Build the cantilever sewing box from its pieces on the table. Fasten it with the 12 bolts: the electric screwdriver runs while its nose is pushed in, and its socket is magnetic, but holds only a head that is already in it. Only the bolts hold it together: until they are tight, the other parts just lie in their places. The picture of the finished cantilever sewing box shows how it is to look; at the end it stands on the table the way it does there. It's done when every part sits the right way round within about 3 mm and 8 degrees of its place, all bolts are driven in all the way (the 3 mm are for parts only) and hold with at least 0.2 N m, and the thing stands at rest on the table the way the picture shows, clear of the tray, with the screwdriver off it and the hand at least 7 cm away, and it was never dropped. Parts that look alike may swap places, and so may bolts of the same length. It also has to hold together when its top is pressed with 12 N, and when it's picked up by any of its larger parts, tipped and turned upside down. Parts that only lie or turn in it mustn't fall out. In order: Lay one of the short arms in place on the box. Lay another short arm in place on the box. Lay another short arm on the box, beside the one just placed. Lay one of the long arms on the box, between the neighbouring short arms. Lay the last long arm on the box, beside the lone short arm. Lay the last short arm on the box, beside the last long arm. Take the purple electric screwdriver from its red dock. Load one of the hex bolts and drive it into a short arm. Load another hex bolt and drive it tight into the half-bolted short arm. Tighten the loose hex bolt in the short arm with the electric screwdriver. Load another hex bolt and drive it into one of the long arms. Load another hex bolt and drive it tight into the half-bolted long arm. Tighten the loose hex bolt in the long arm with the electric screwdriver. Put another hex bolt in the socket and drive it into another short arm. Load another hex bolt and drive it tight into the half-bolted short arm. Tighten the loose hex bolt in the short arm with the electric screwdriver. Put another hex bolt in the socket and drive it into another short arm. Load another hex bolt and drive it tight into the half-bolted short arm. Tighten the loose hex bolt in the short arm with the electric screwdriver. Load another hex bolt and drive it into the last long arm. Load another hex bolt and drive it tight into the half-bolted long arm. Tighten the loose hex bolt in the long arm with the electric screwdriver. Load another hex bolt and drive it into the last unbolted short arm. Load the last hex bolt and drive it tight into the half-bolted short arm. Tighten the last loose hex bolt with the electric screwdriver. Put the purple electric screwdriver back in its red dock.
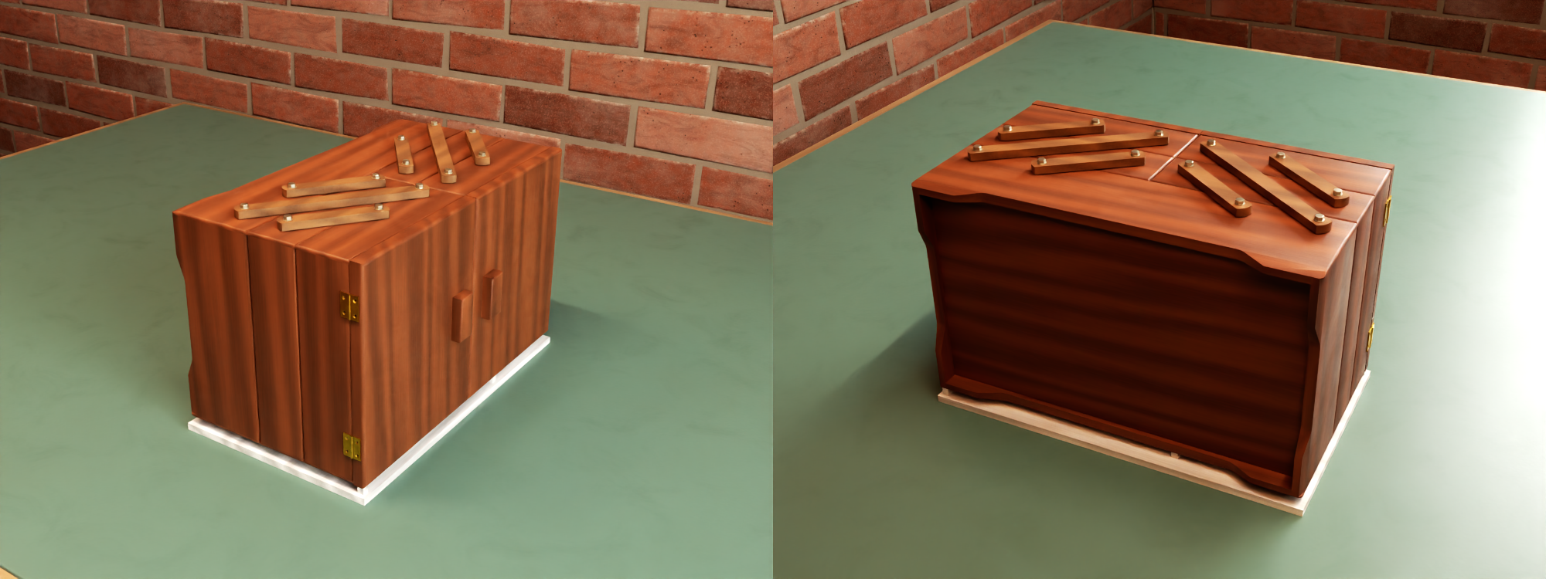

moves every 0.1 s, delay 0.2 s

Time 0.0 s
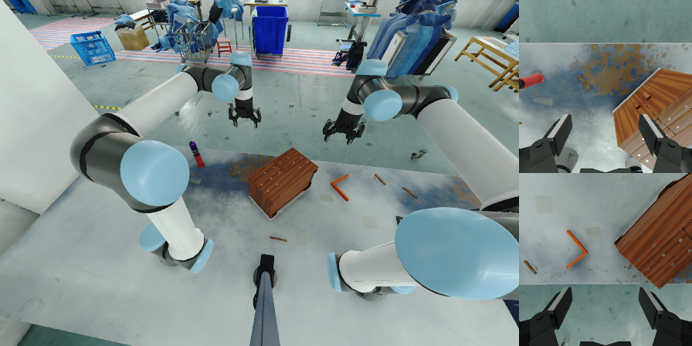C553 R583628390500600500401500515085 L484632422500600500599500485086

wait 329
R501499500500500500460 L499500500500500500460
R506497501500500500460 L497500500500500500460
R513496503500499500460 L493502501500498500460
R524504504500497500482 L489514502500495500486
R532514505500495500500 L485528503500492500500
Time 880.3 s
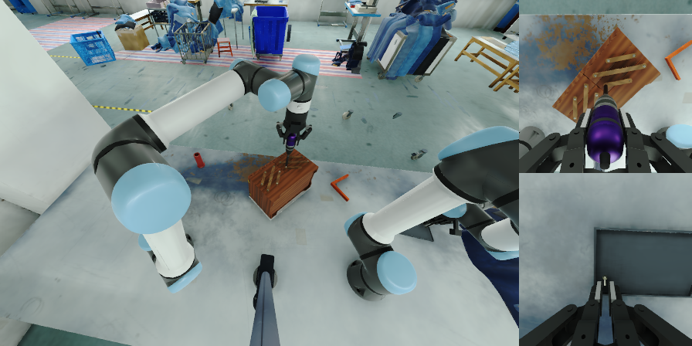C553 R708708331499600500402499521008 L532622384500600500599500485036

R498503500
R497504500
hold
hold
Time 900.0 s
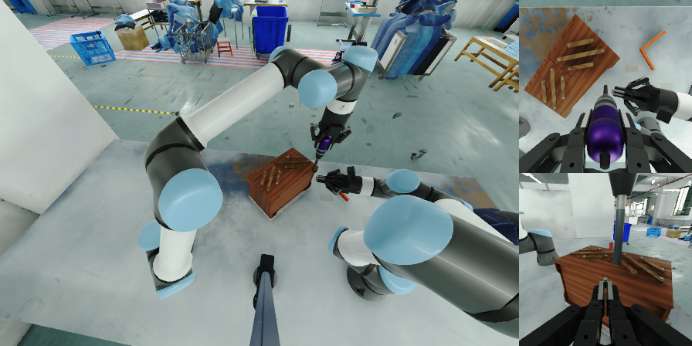C553 R566655362406516532532500595002 L560613368499600500599501485036

hold
hold
hold
L500499500
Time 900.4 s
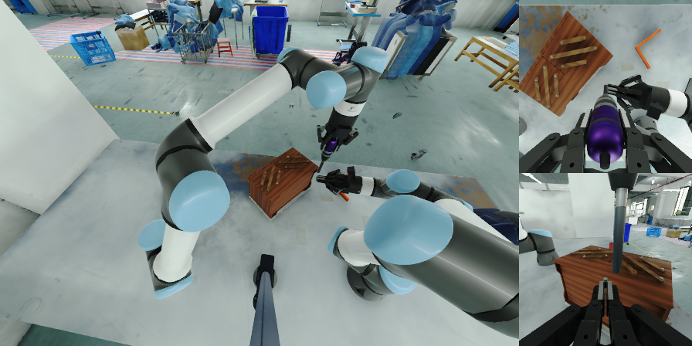C553 R566655362406516532532500595002 L564613366499600500599501485036

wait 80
L499500498500496500500
L499501495500492500500
L499501494500490500500
L498501494500490500500
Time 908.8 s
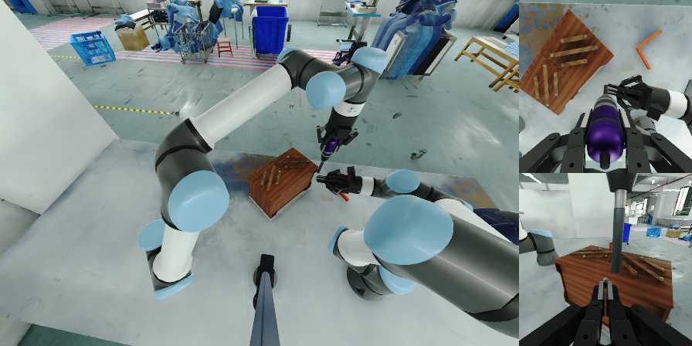C553 R566655362406515532532500595002 L564613366500600500599500489036

L498501495500491500500
L499501496500490500500
R500499500 L499502498500490500500
L500501499500491500500
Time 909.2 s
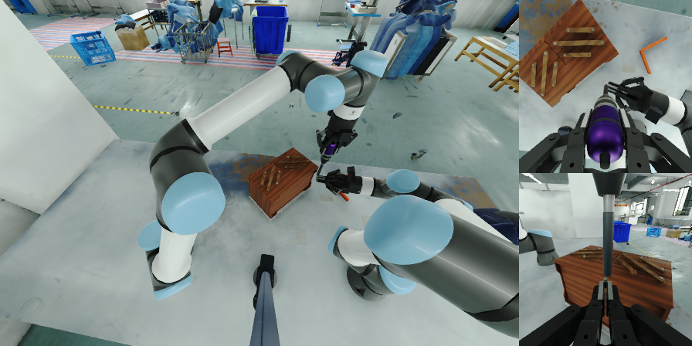C553 R566655362406515532532500595002 L564614363499600500600501504036

L500500499
hold
hold
hold
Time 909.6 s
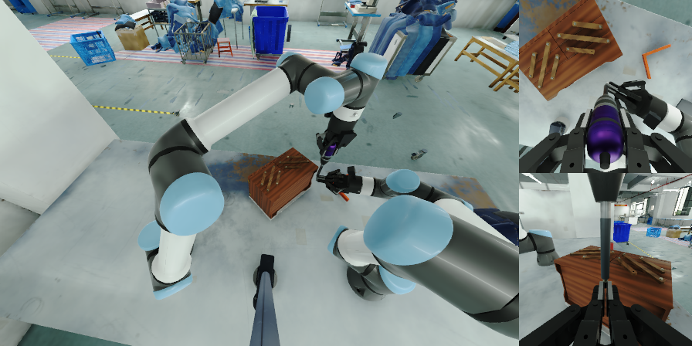C553 R566655362406516532532500595002 L563615363499600500599501514036

hold
hold
L500499500500499500500
hold
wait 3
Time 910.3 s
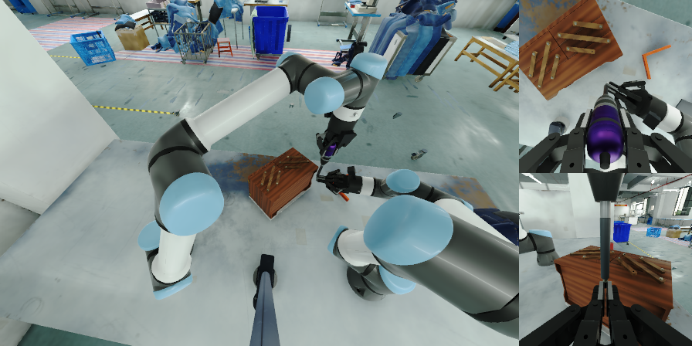C553 R566655362406515532532500595002 L563615363499600500599501515036

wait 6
L500500500
L500501500
L501501500
L500501501
hold
L500500500
